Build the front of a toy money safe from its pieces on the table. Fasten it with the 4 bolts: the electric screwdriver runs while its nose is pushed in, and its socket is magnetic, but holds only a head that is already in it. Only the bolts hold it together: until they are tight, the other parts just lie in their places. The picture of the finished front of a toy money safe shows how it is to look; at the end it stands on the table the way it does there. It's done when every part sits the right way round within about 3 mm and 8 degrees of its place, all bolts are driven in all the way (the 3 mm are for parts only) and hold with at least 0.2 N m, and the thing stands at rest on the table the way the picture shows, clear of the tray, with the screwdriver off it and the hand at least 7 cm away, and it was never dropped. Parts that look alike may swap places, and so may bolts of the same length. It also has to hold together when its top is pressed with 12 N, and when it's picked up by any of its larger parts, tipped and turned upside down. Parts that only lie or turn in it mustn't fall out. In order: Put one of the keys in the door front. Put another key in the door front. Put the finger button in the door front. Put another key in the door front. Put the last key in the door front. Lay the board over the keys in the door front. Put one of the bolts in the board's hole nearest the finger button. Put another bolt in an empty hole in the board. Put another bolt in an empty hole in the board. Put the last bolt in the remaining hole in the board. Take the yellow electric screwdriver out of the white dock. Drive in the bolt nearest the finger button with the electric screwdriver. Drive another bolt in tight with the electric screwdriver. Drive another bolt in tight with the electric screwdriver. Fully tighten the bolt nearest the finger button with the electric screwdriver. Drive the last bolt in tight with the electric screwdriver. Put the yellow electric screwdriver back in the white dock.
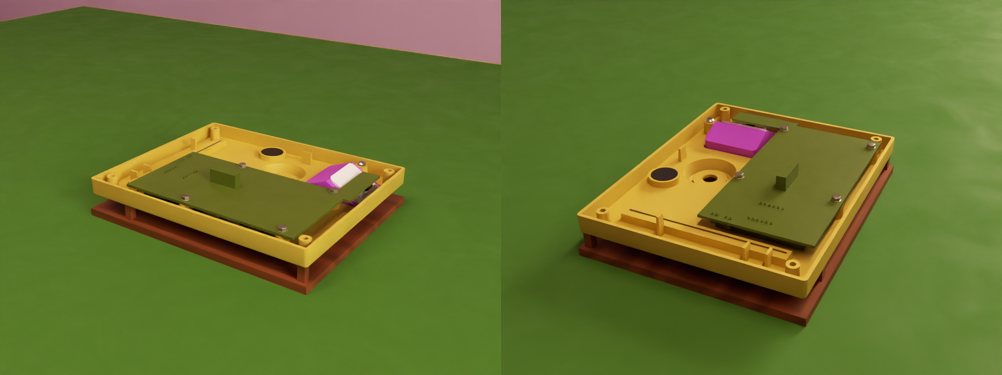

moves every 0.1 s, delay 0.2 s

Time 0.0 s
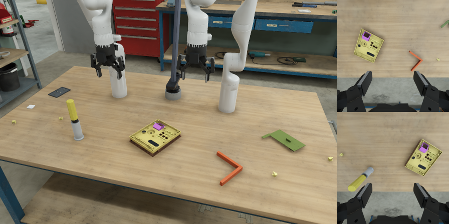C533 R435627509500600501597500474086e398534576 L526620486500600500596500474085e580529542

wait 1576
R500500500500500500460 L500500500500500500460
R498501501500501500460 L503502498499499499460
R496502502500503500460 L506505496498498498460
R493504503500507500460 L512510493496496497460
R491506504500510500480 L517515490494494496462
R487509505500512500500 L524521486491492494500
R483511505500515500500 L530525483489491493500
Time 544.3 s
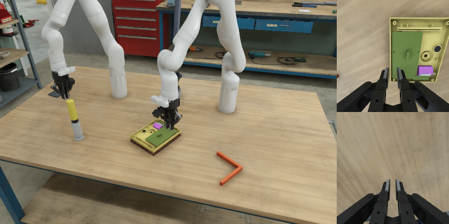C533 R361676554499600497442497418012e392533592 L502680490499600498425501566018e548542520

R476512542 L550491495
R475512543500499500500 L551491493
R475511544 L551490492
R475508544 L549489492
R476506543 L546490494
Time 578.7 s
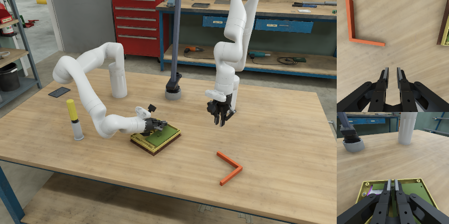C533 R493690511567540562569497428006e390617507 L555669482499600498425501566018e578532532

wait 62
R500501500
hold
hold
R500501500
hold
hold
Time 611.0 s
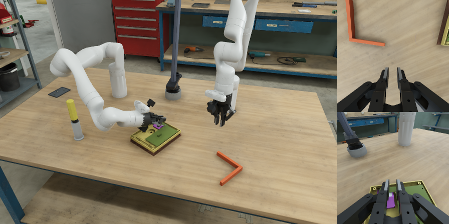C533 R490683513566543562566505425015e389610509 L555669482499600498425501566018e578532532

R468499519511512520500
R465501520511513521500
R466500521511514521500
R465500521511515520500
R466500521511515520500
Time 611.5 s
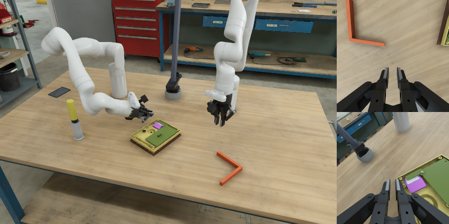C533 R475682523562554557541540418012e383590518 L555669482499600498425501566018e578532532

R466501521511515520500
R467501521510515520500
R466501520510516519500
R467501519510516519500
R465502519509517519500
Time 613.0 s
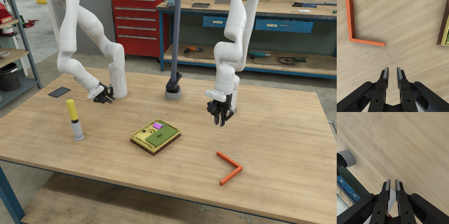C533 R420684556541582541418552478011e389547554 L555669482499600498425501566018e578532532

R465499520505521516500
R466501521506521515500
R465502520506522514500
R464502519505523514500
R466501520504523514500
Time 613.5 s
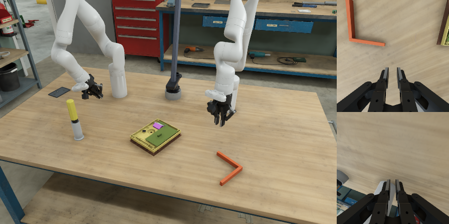C533 R401684567533587536406528520011e392541562 L555669482499600498425501566018e578532532

R467500520504523514500
R465500519504523514500
R464500520504523513500
R463500520503524512500
R464500520502524512500
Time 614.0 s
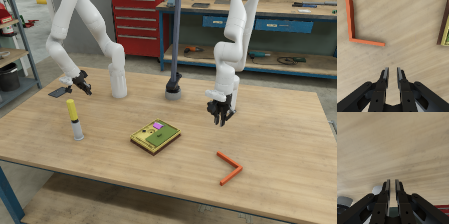C533 R382685578526592530421503561011e391539568 L555669482499600498425501566018e578532532

R465500520502524512500
R467500520501525511500
R466500520501525510500
R467499520501525510500
R466499519500525510500
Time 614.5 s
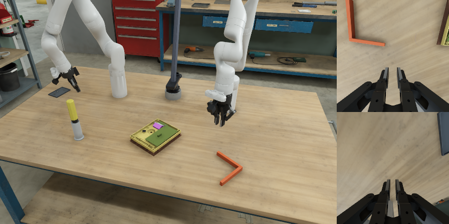C533 R363685589519596522458487590011e387539572 L555669482499600498425501566018e578532532

R466500520500526509500
R466500521499526508500
R465501522499526508500
R465502523498526508500
R466505522498526507500
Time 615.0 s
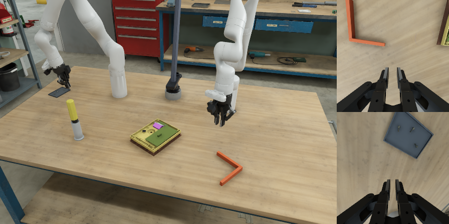C533 R344684600512598515507484599011e380541576 L555669482499600498425501566018e578532532

R465508522497526507500
R466513520497525506500
R470517518497522505500
R477519513497518504500
R484517509498513503500
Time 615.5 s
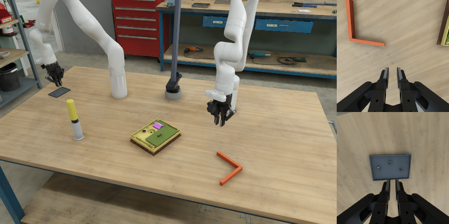C533 R326689612505600507553492584011e366546581 L555669482499600498425501566018e578532532

R490514505498508502500
R495511502499504502500
R499507501
hold
hold
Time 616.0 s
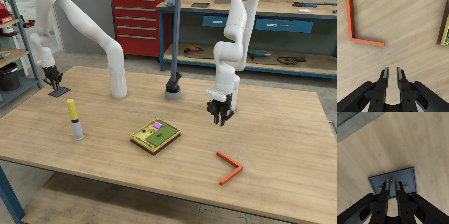C533 R319696616503600503568496574011e356553585 L555669482499600498425501566018e578532532

hold
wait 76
R500501500
R499502500500501500500
R499504499500502499500
R499506499
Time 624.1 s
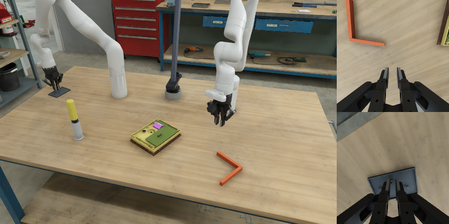C533 R319697616502600503567496574011e356553586 L555669482499600498425501566018e578532532

R499507500500501500500
R499505500
R500502500500500500489
hold
hold
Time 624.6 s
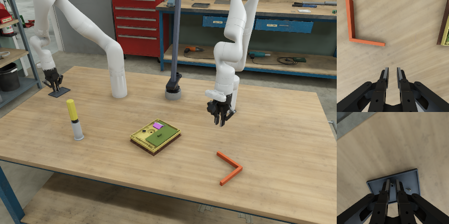C533 R319700616503600503569496572011e353555585 L555669482499600498425501566018e578532532

hold
hold
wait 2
R501500500
R502499499
R504499498
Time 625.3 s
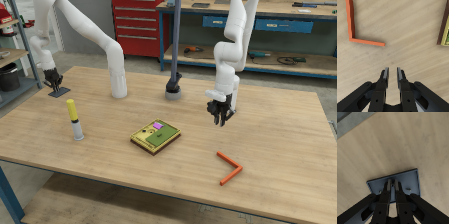C533 R319700615503600503569496572006e353555585 L555669482499600498425501566018e578532532

R504500497
R503501497
R502501498500500500514
R501500500500500500507
hold
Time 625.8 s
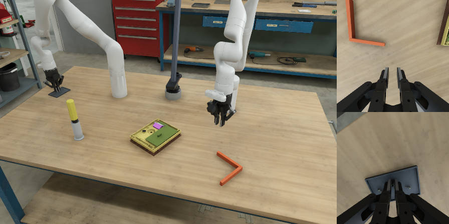C533 R321700615503600503569496572006e354555585 L555669482499600498425501566018e578532532

hold
hold
hold
R499500500
R498500502
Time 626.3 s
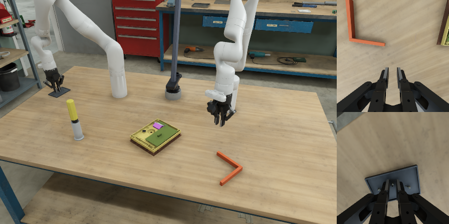C533 R321700614503600503569496572014e354554585 L555669482499600498425501566018e578532532

R497500503
R497500504
R497500502
hold
hold
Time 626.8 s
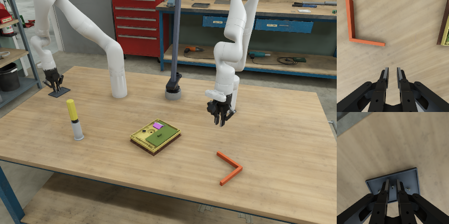C533 R320700616503600503569496572014e354555585 L555669482499600498425501566018e578532532

hold
hold
Re501497506
hold
R500499501
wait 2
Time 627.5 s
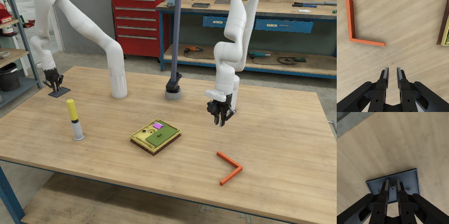C533 R319700616503600503569496572013e354555587 L555669482499600498425501566018e578532532

hold
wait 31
R500501499500501500500
R501501499500502500500
R501501500500502500500
R501501501500501500487
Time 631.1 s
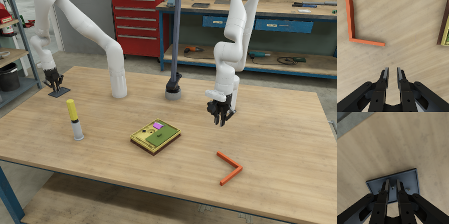C533 R319700616503600503570496572014e354554587 L555669482499600498425501566018e578532532

hold
hold
hold
hold
hold
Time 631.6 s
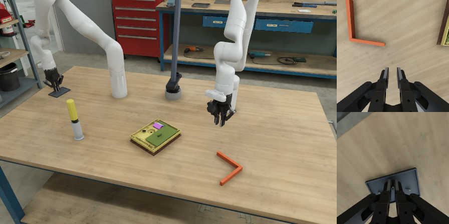C533 R320700616503600503571496571006e354555587 L555669482499600498425501566018e578532532

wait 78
R500498499
R501494499
R503487497501498500500
R507483495501496499500
R513479490501491497500
R522477486500485495500
R531478480500480494500
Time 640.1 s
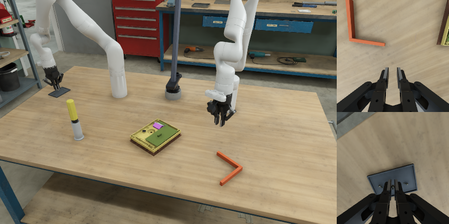C533 R321695615503600504569495573006e358551585 L555669482499600498425501566018e578532532

R539481477501476493500
R542487474500474492500
R542492473499473492500
R543496473498473491500
R543497474498473491500
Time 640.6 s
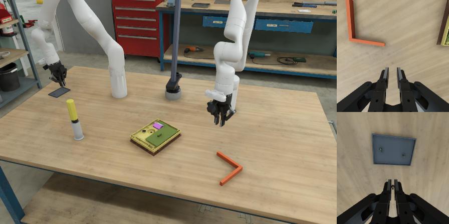C533 R338685604511599507536490593006e374542582 L555669482499600498425501566018e578532532

R542498475497474491500
R541498475496474491500
R542496476495474491500
R542495476495474491500
R543494474494475491500
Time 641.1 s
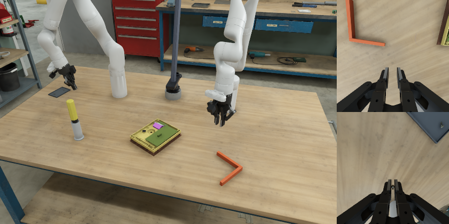C533 R361683589523597510485493599006e384538580 L555669482499600498425501566018e578532532

R544495473493475490500
R543495474492475489500
R542495475491475489500
R541494474491476489500
R540493474490477489500
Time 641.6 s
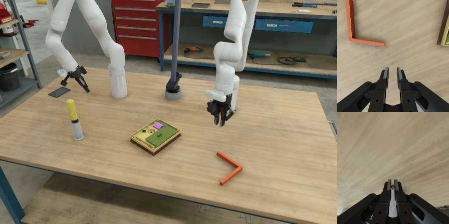C533 R384680576533593513441509580006e391535580 L555669482499600498425501566018e578532532

R540494473489477489500
R540495472489477489500
R540496472488477488500
R540497473487478488500
R541497473487479488500
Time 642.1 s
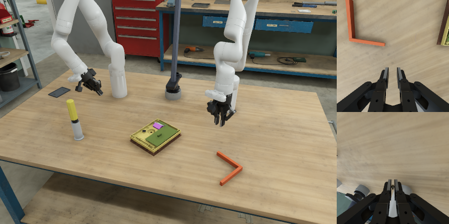C533 R406677561544589515417534543006e393535577 L555669482499600498425501566018e578532532

R541497474487479488500
R541497474486479488500
R541498472485479487500
R542500471484480487500
R543503471484481487500
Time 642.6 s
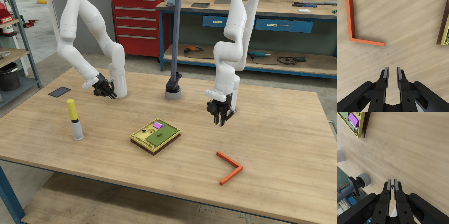C533 R429675548555582516417556497006e390539570 L555669482499600498425501566018e578532532

R543504472484482487500
R542503473483482487500
R542502473482482487500
R543501473482483487500
R543501473482483487500
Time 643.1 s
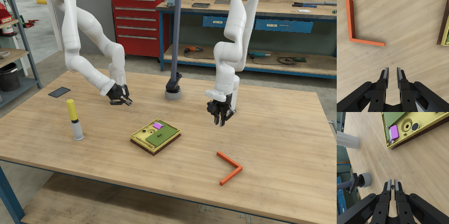C533 R452675534567573517441565451006e382549556 L555669482499600498425501566018e578532532

R542501472481484486500
R541503472481485486500
R540504471481485486500
R541504470480486486500
R542504471480486486500
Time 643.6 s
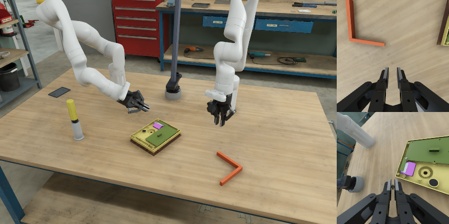C533 R474676521577561518478552418006e375566539 L555669482499600498425501566018e578532532

R543504472480487487500
R543505473480488487500
R539508476481490488500
R532512480484492489500
R522515486488494492500
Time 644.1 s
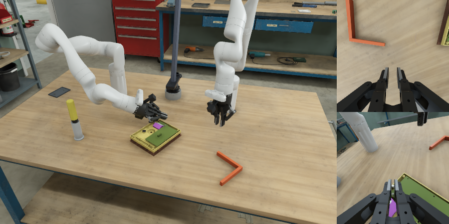C533 R497678507585548519511519403006e375590522 L555669482499600498425501566018e578532532

R513518491492496495500
R506517495
R501515499499500499500
R499510500
R498506499
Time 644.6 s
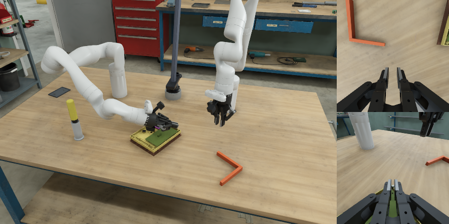C533 R507686500589541520523498403006e377610513 L555669482499600498425501566018e578532532

hold
R500501500
hold
hold
hold
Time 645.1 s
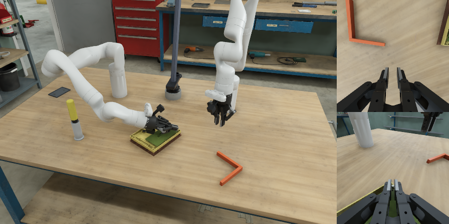C533 R507688500589541520523497403006e377612513 L555669482499600498425501566018e578532532

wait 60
R500501500
R500502500
R500503500
R500503500
R500503500
hold
